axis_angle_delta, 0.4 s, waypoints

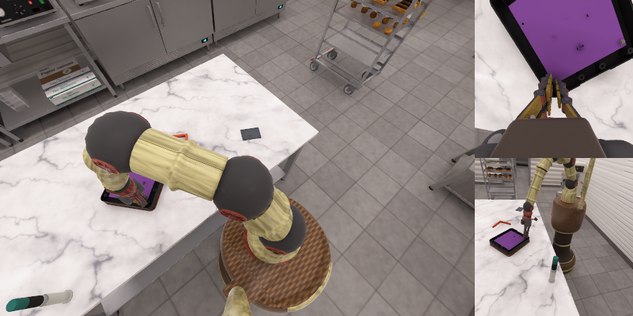R 528 321 73, 12 3 -99, 27 -96 0, 8. Base. Camera 29 156 1004, 38 -30 -87, -62 -78 1

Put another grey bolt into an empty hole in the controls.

position: 0.0 -0.3 -0.2; rotation: 0.76 -0.60 0.24 2.0; gripper: 0.5
base: 0.0 -0.1 0.0
